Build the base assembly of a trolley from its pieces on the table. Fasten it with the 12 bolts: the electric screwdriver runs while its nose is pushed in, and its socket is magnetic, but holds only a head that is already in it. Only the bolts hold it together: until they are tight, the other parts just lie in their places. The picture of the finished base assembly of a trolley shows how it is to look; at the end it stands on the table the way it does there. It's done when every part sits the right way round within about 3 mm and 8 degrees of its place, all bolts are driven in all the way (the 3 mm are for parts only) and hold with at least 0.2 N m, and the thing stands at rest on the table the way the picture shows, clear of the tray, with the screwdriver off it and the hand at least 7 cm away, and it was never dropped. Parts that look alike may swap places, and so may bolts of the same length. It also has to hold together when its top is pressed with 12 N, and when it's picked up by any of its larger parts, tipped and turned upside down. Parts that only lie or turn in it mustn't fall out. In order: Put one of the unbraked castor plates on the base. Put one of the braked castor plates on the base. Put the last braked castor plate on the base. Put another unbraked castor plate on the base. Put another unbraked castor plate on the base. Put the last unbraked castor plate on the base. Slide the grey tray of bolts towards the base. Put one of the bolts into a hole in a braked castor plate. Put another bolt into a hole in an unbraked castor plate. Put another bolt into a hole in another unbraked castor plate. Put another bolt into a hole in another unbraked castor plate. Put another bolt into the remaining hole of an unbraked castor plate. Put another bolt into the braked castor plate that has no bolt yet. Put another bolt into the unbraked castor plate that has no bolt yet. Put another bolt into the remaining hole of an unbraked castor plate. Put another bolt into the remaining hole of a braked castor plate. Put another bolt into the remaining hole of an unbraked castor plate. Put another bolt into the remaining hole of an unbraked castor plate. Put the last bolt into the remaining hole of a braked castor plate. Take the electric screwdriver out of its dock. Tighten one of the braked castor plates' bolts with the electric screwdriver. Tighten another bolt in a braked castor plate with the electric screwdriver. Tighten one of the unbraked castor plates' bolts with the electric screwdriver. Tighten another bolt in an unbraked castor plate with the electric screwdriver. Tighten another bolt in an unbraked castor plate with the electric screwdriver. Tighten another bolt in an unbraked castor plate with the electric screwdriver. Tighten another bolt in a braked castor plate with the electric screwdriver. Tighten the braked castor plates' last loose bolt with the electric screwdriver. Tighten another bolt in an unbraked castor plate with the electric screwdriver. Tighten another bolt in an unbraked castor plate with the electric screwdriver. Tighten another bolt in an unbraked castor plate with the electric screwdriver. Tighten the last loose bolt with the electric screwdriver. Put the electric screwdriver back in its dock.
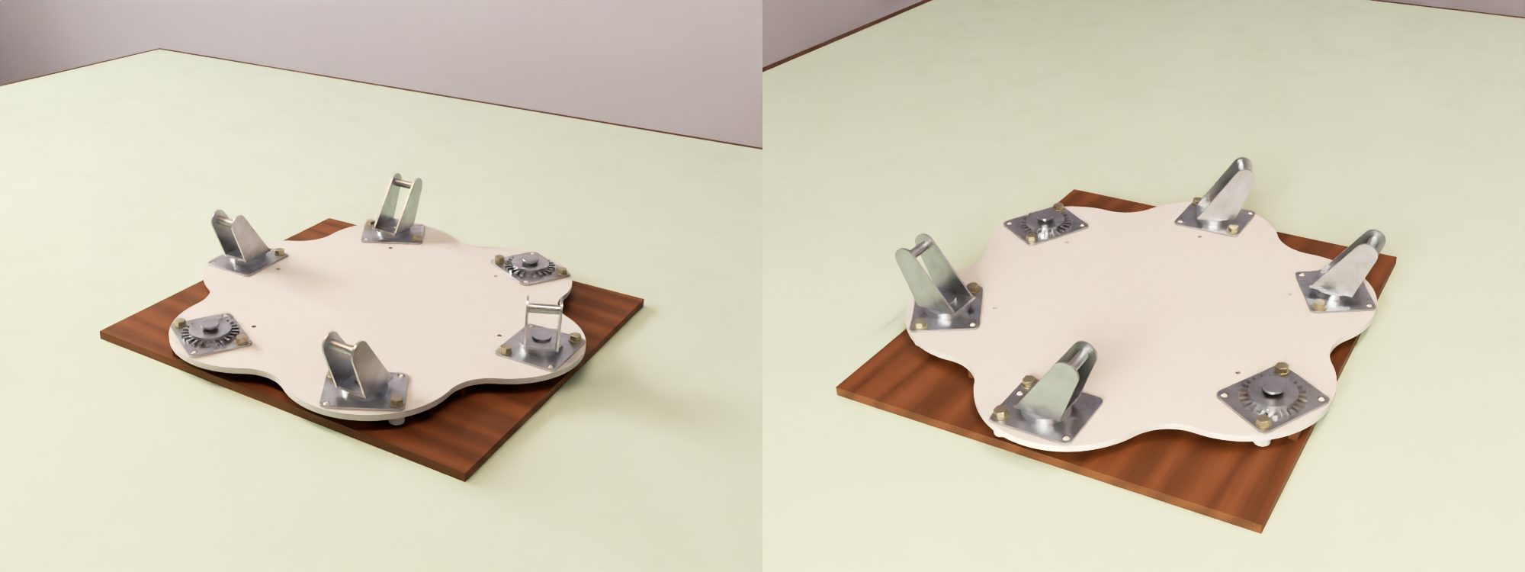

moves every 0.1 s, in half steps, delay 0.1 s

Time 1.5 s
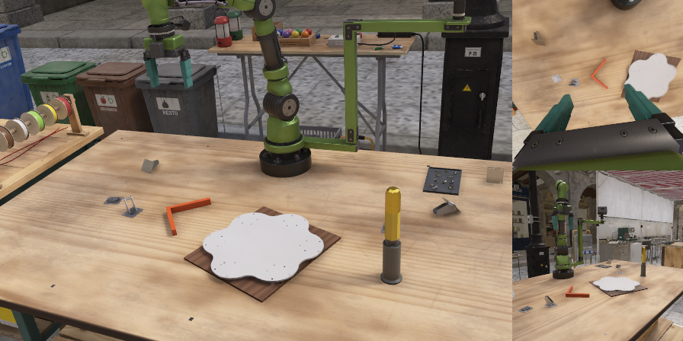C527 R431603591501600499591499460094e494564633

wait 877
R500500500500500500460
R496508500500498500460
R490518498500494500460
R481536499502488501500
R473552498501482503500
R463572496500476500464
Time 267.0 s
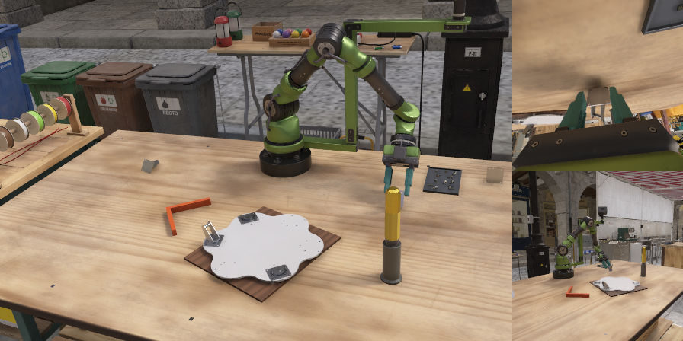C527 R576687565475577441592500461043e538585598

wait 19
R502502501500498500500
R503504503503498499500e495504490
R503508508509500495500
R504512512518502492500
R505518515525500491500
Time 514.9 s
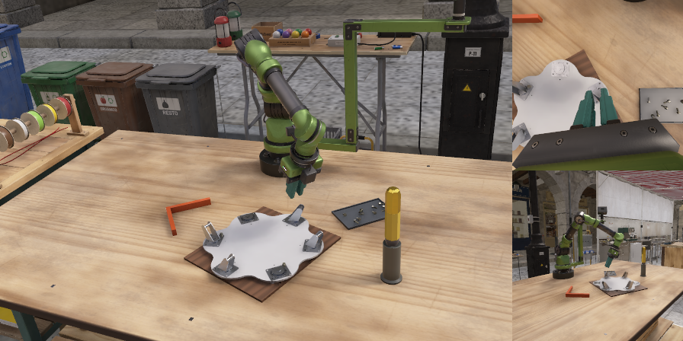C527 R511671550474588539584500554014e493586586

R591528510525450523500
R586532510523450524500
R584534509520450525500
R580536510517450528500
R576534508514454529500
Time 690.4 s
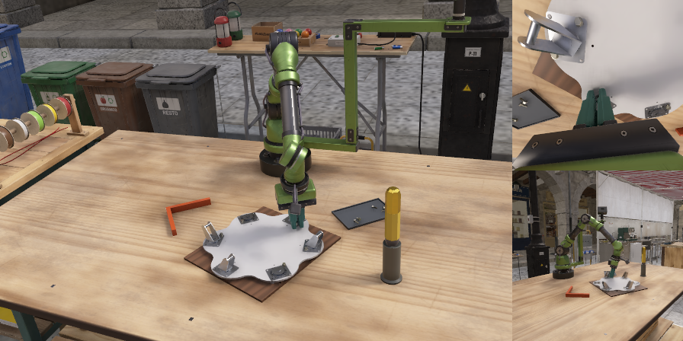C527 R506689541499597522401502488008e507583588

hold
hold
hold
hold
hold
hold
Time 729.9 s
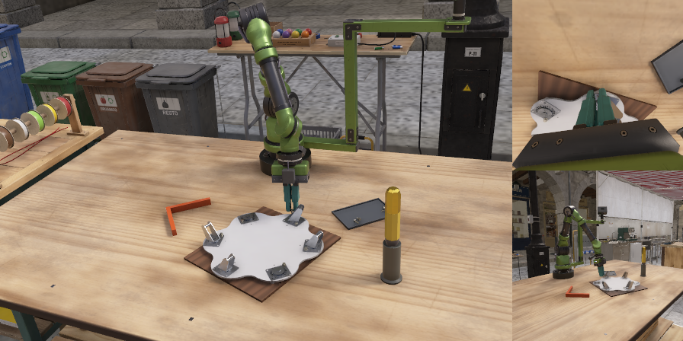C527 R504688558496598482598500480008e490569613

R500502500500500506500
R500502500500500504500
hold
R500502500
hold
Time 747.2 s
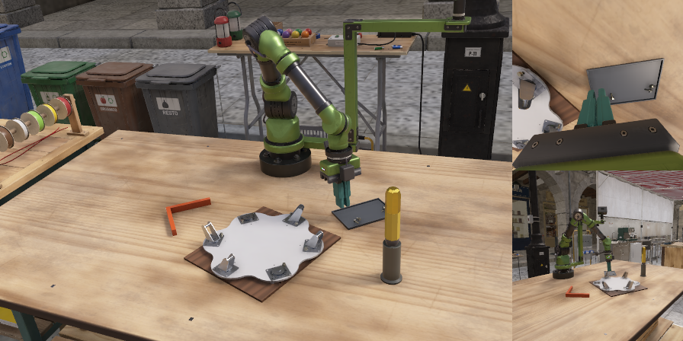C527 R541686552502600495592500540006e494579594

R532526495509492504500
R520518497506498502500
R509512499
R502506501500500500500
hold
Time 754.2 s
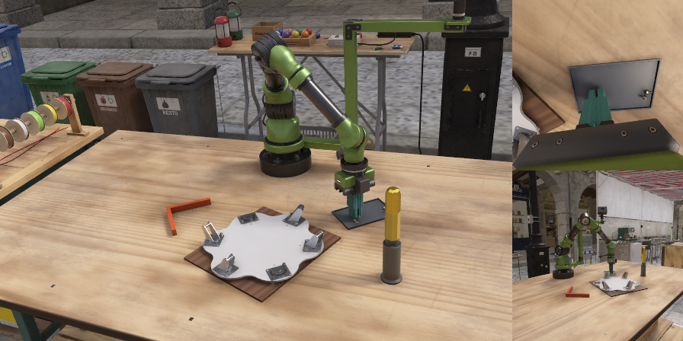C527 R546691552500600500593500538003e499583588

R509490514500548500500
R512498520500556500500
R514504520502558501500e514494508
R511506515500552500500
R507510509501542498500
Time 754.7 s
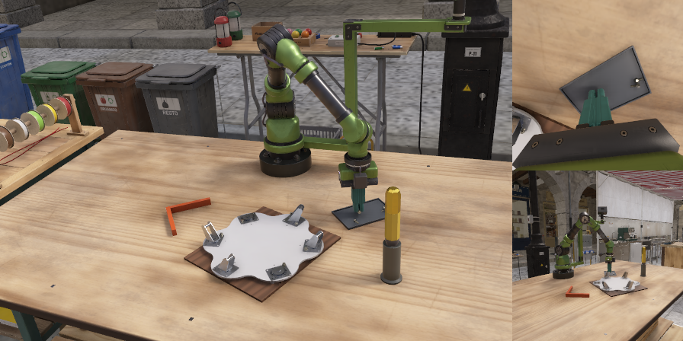C527 R549691556500600500600500490003e503581591

R503514503501526498500
R501514503500512500500
R500510500500504500500
R500506500500502500514
R500502500500500500511
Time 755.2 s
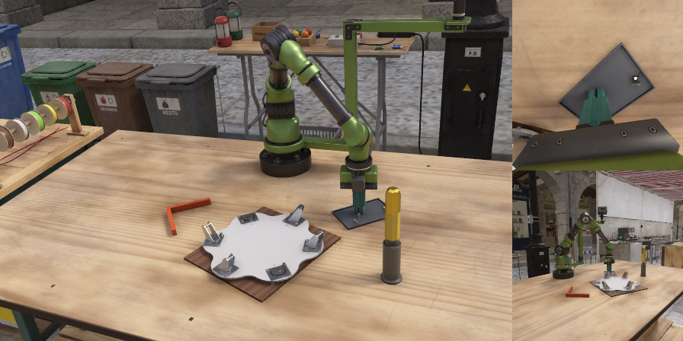C527 R549694557500600501597500477003e504582590

hold
hold
hold
hold
hold
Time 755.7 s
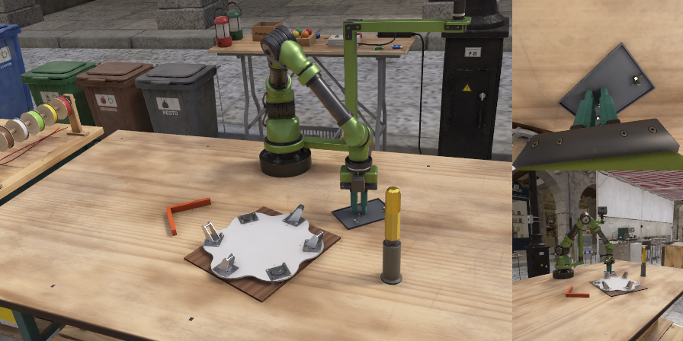C527 R549694557500600501597500477014e504582590

hold
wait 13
R498500499504500500500
R498500499511500498500
R501498498524502494500
R501496498535502492500
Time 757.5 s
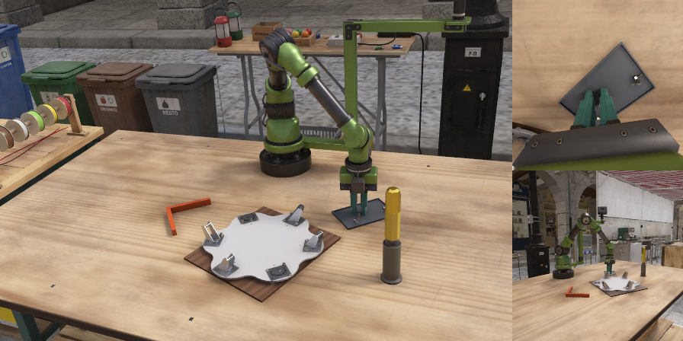C527 R549694556502600510597500477014e502584587

R499494497542502491500
R499496497545502490500
R497496497546502488500
R497496497546502488500
R498496495545502490500
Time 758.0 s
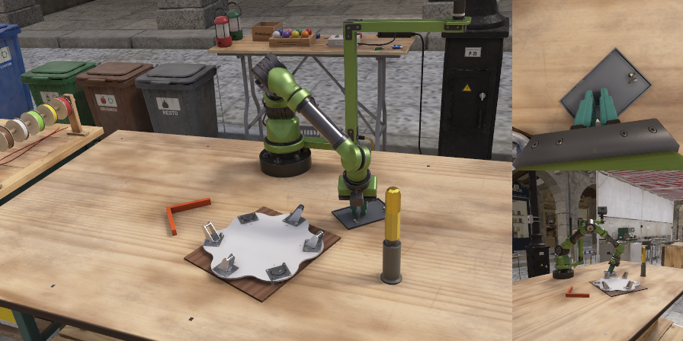C527 R549692556513587548597500475014e496599575

R500496496545500490500
R499496497545500490500
R497496497545502490500e504580467
R497498497543502489500
R497498497541502488500
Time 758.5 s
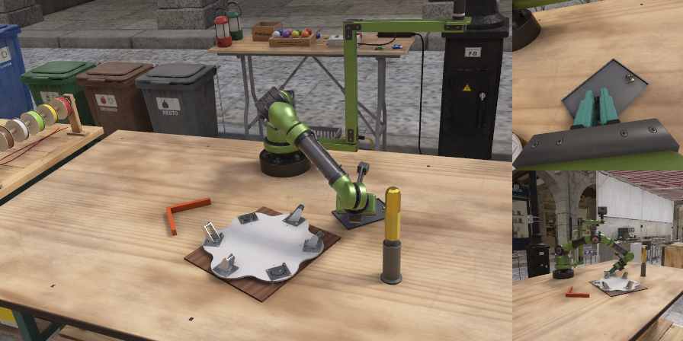C527 R548691554521558578597500474014e498619565

R499498497533502492500
R499498497523500496500
R500500500511500498500
hold
R500500500
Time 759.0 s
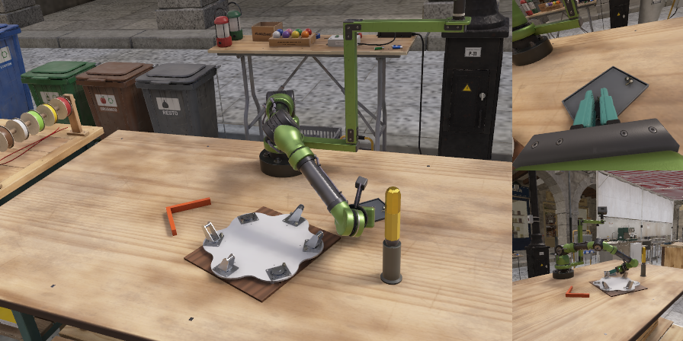C527 R548691554524542587596500473014e501629563

hold
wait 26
R500500500500498500500
R500502500
R499504502500498500500
R499502502500498500500
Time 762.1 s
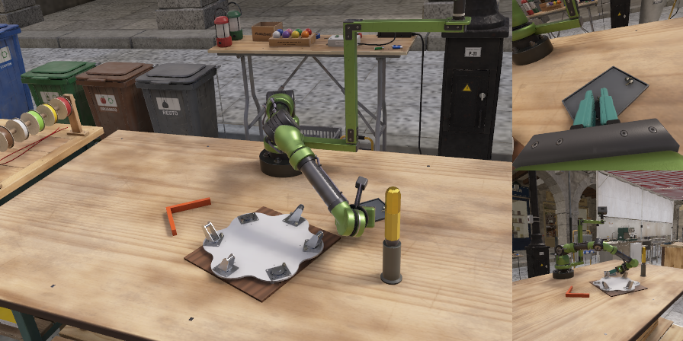C527 R548691554523543587597500474014e501629563

R500500500
hold
hold
R500500500500500500497
hold
hold
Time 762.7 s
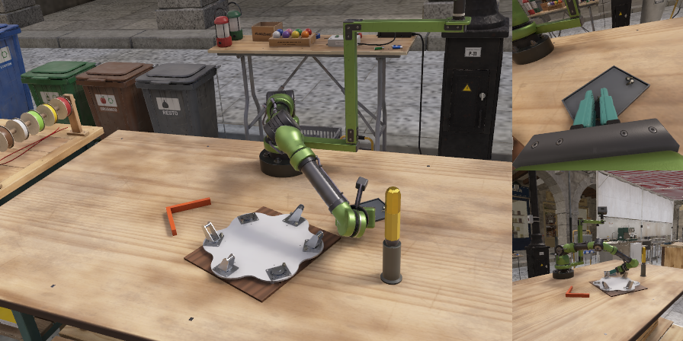C527 R548691554523543588597500475013e501629563

R500500500500500500497
hold
hold
hold
R500500500500500500497
hold
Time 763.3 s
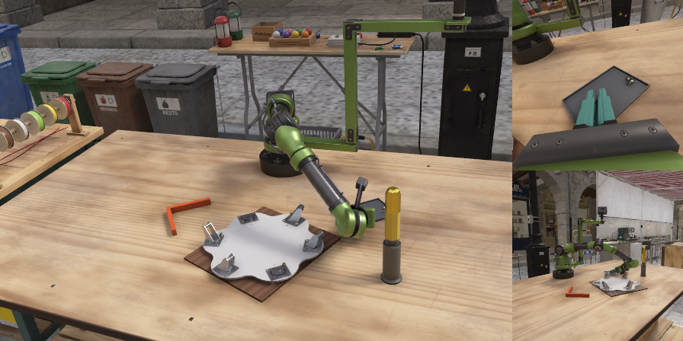C527 R548691554523543588597500475009e501629563

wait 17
R498496499
R494488500497500501500
R486476503490502503500
R473462504481506503500
R453452505474508507500
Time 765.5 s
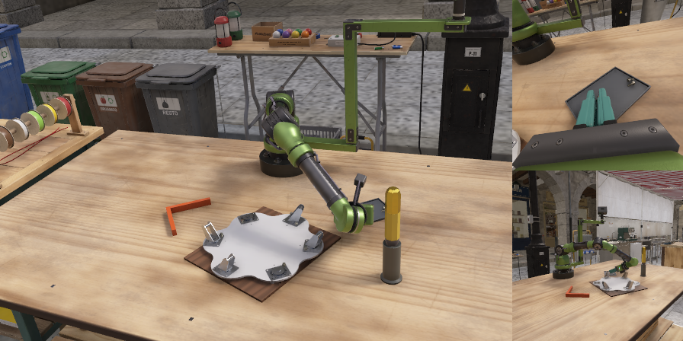C527 R546687554523547585597500474008e497621565

R437450508465512512500
R423454511458514514500
R412464511455514517500e440384588
R404476510454514519500
R402484509456514519500
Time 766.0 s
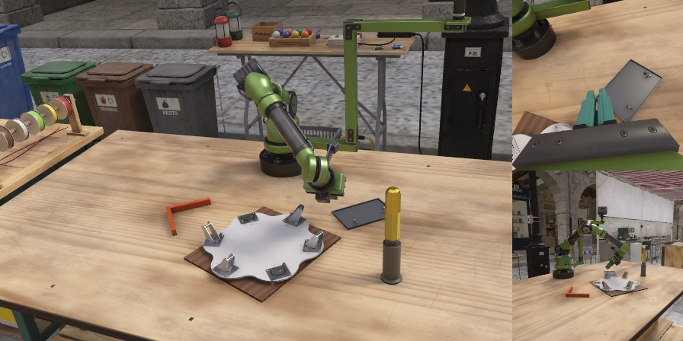C527 R526676557524577560593500463008e482590585

R402488509456514519500
R399492510455514521500
R398496514456514524500
R399498516458516524500
R403502518458516524500
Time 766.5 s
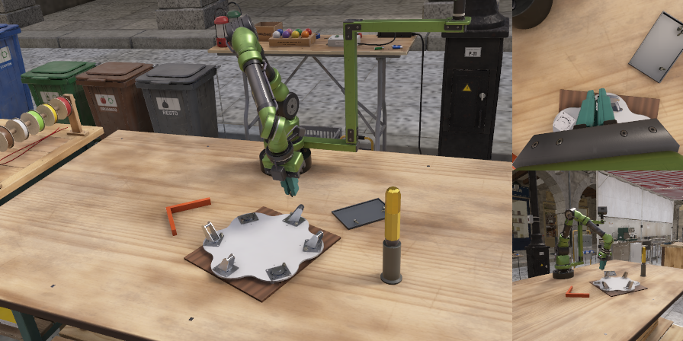C527 R499674560512597520587500450008e484571613

R412510515462514526500
R428524513467512524500
R448536507473508520500
R469544503482506514500
R485544500490504509500
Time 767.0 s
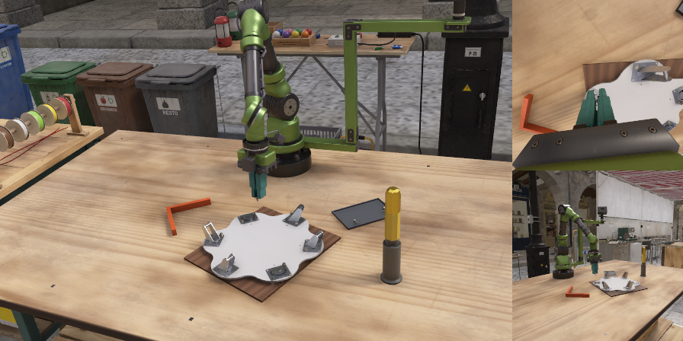C527 R480680563493599490580500440008e489567622

R494536500
R500524500497500501500
R500514500
hold
R500502500
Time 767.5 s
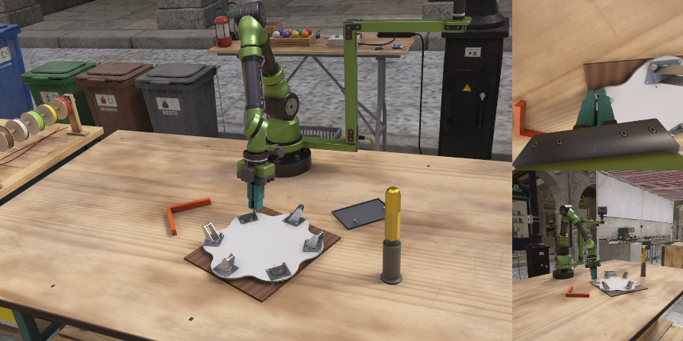C527 R479688564490599486579500439008e487568618

hold
hold
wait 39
R497500501501500503500
hold
R500500500501500503500
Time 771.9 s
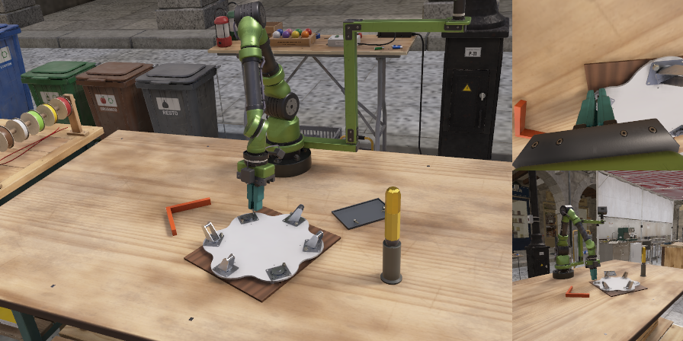C527 R478688564489598487579501439008e488568617

hold
R500502500
hold
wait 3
R500502500
hold
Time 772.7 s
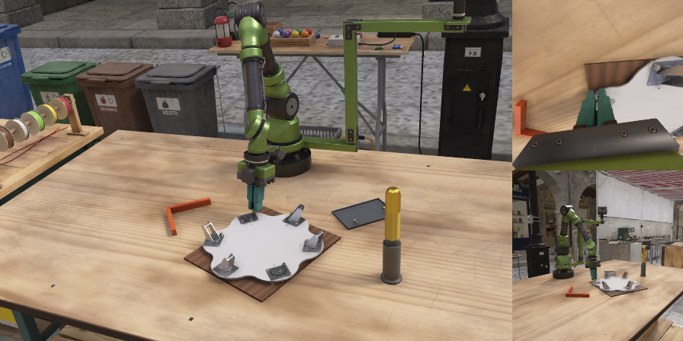C527 R478688564488598487579502439008e488568617

R502502501
hold
R499500502
R497500501
R498502499
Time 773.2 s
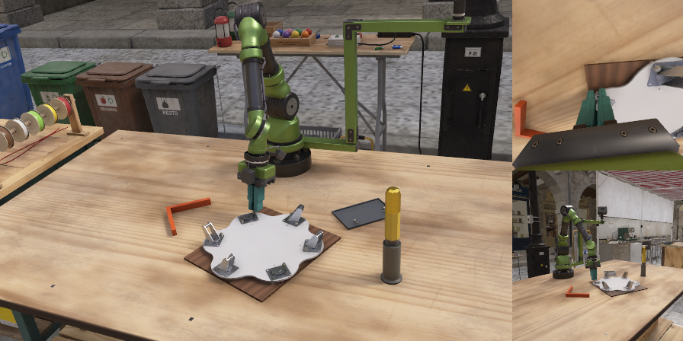C527 R478688564488598487579502439008e488568617

hold
hold
hold
hold
hold
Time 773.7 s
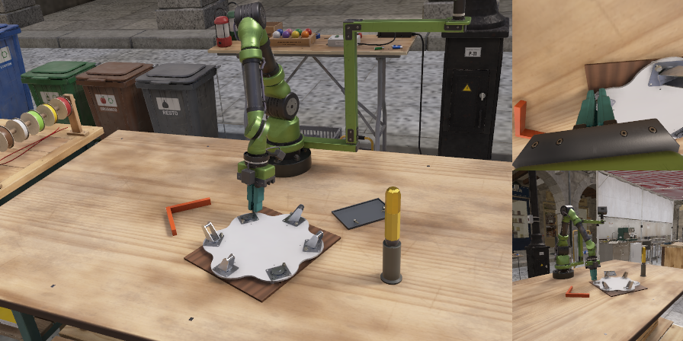C527 R478689564488598487579502439008e487569616

hold
hold
hold
hold
R502500501
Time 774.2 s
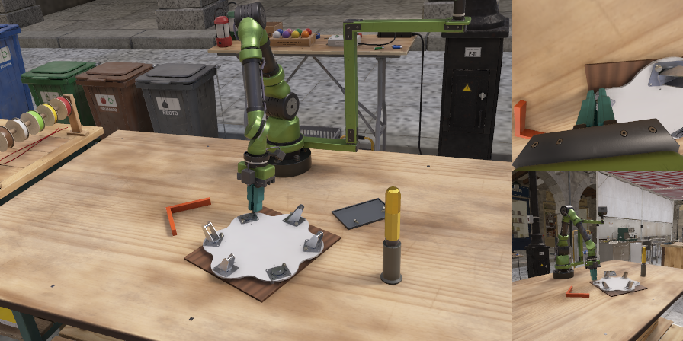C527 R478689564488598487579502439008e487569616

hold
R500500500
hold
hold
hold
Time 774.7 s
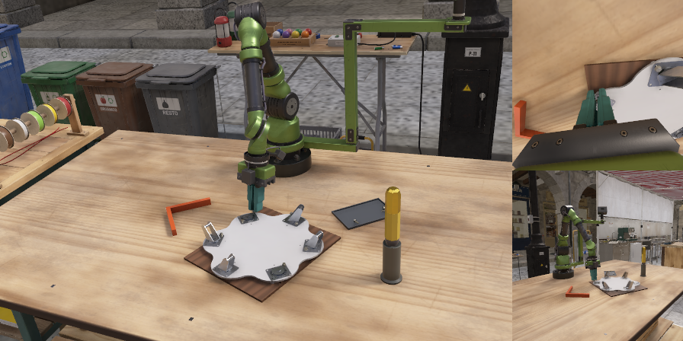C527 R478689564488598487579502439008e488569616

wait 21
R500502500
hold
R500504500
R499504502
hold
hold
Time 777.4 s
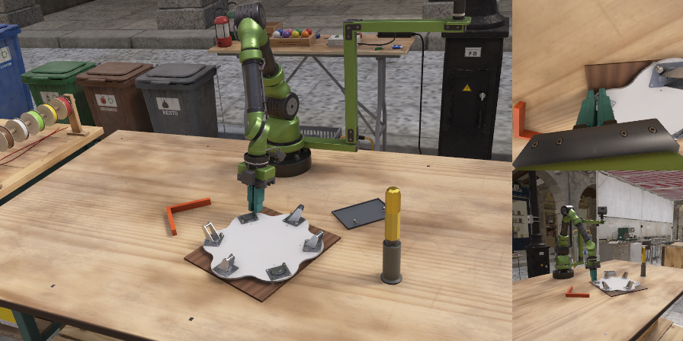C527 R478689564488598487579502439008e487569616

R498502499
hold
R500502500
hold
R500502500500500500506
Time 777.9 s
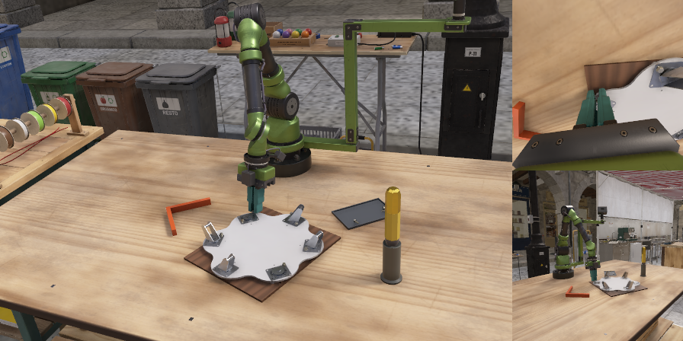C527 R478690564488598487579502439008e487569616

hold
hold
hold
hold
hold
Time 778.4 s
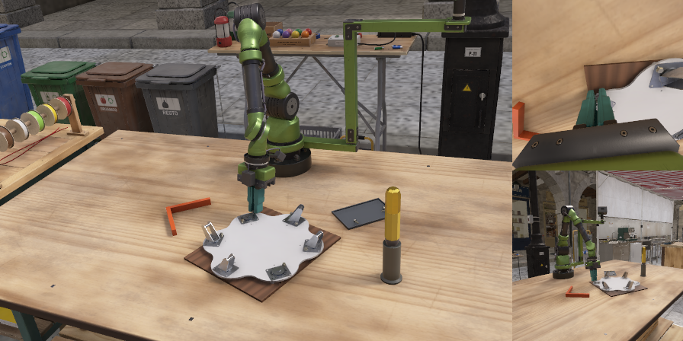C527 R478690564488598487579502439008e487569615

hold
R500500500
hold
hold
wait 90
R500496500499500497500
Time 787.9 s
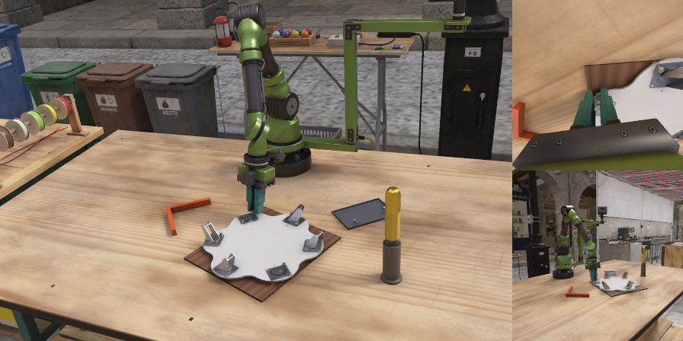C527 R478690564488598487579502439014e487569615

R500490500
R502478501
R504466501
R504452500498502499500
R514446497498504499500
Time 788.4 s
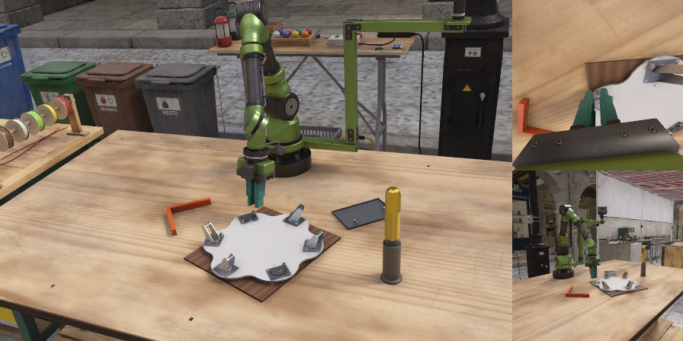C527 R479682564489598486579500439014e490566622

R531448493500508500500
R549460491500510500497
R570476486501514498500
R584492483501516498500
R593506483500516500500
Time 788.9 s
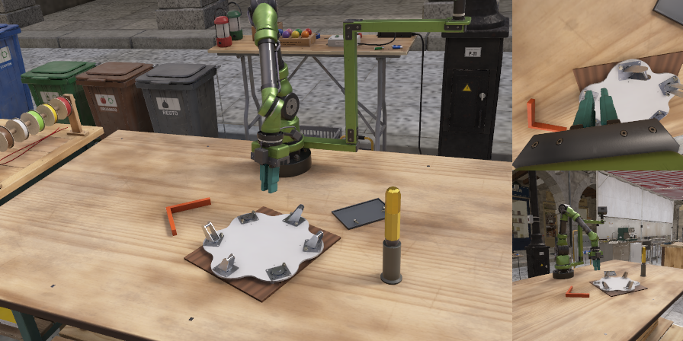C527 R494673561488599487572500431012e498565626

R596514484500516500497e491510458
R598514487500516500497
R598512487501518498500
R599510489499518497500
R597510493498518499500
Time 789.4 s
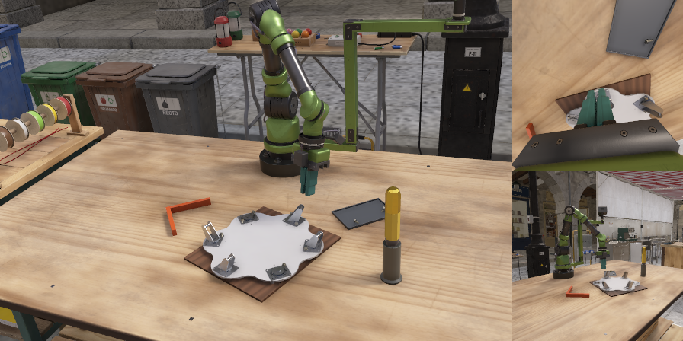C527 R520677557486598490560500420007e498568613

R598510497500516500500
R598514497501516498500
R594518496499518497500
R588522496498518499500
R584526494500516500500
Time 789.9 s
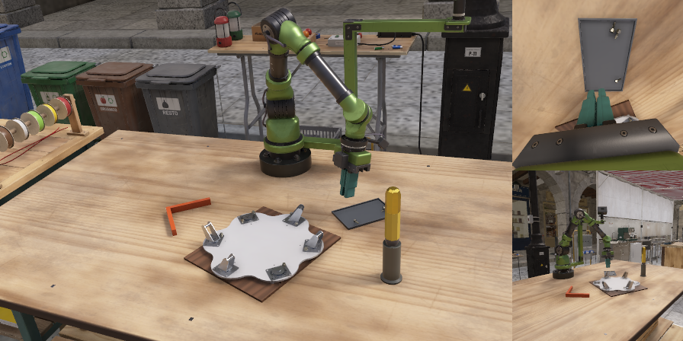C527 R545681556484598492547500412007e508575599

R578530492501516498500e541540450
R565532493501514498500
R549530496498510499500
R531526497498506499500
R519520497501504498500
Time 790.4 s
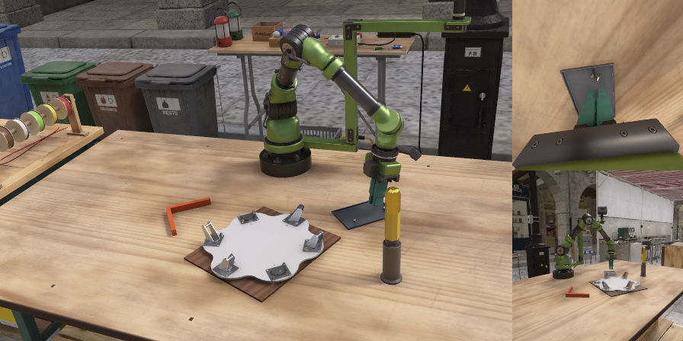C527 R561689555483598494537500407007e518584589

R510512497
R504508501
R500502500498500499500
hold
hold
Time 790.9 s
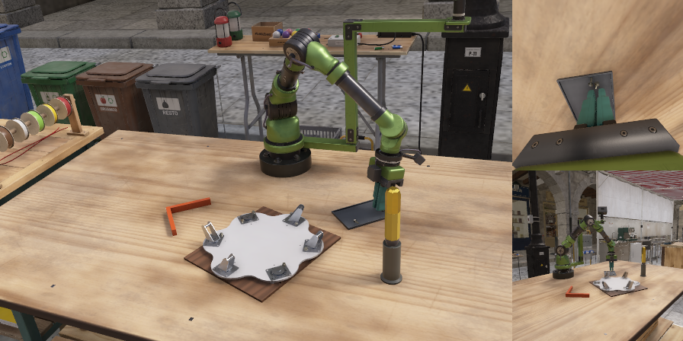C527 R562691555484599494536500407007e519585588

R500500500
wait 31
R500502500
R500506500
R499508502500502500500
R499510502
R499510502
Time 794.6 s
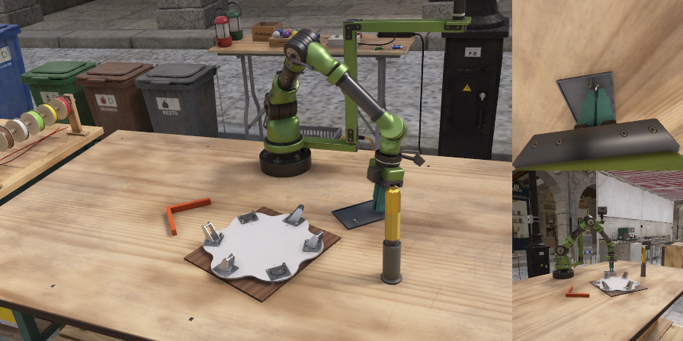C527 R562692555484599494535500406007e519585588

R499508502
hold
R500502500
R500502500500500500497
hold
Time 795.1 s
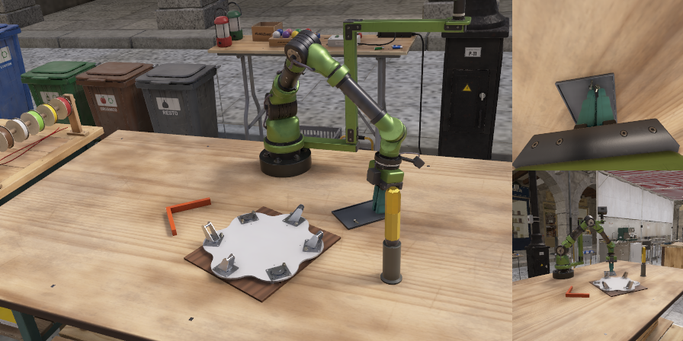C527 R562693555484599494535500406007e520586587

hold
hold
hold
hold
hold
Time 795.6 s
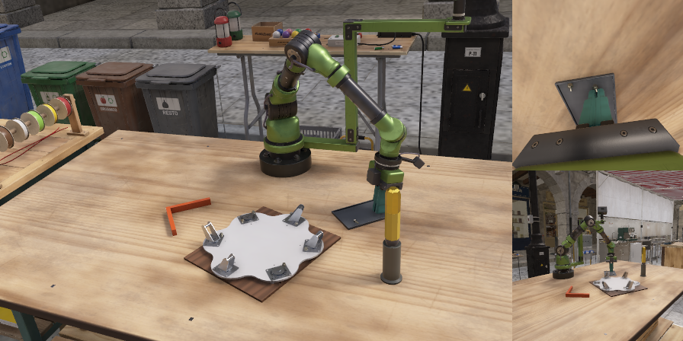C527 R562693555484599494535500406003e520586587

R500500500500500500506
hold
hold
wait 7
R500498500
R500494500
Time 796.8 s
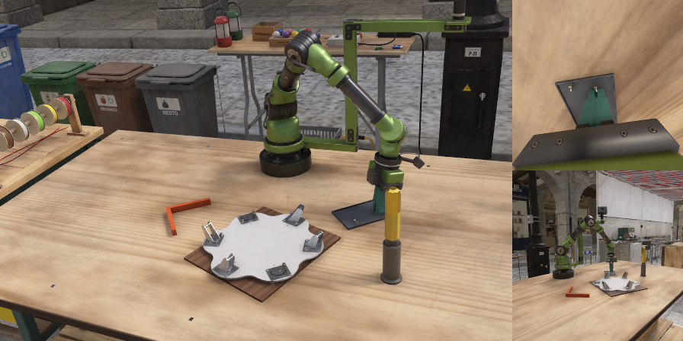C527 R562693555484599494535500406003e520586587

R498490499
R492486499
R481484499500502500500
R465486501
R450492502
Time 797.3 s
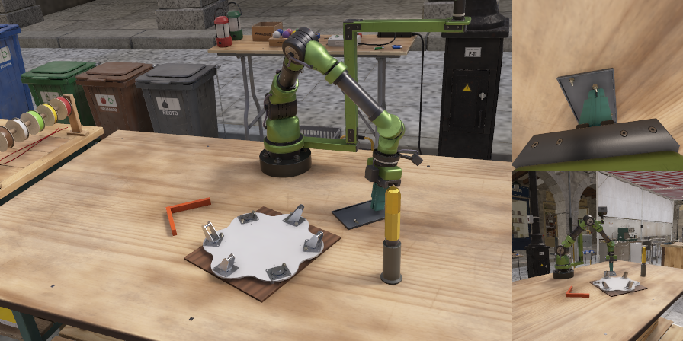C527 R559690555484599494534500406003e517583590

R441498503502502501500
R444504502e467488508
R452508501500502500500
R468510500500502500500
R483512500
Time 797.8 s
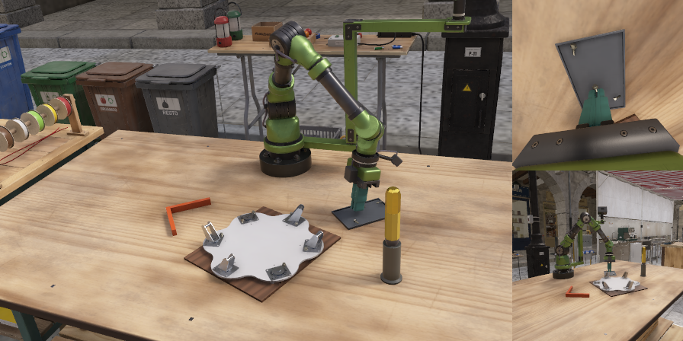C527 R545691555484599494533500406003e510580592

R492514499
R497512501
R499506502500500500514
R500502500500500500511
hold
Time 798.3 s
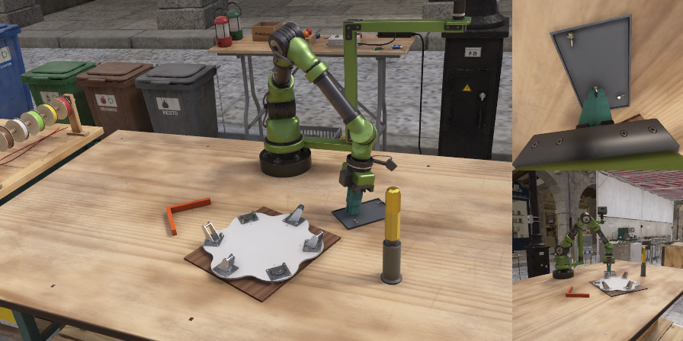C527 R544693556484599495532500405003e510581591

hold
hold
hold
hold
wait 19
R502500501498500506500
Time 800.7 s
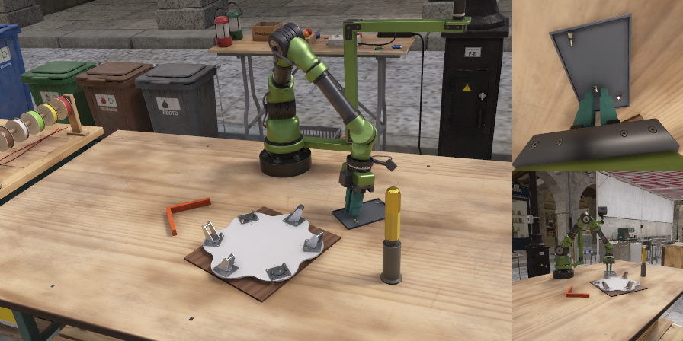C527 R544693555484599495532500405014e510581591

R502498501495500513500
R504496501491500522500
R504494501489500532500
R506494502487500540500
R506494500483500543500
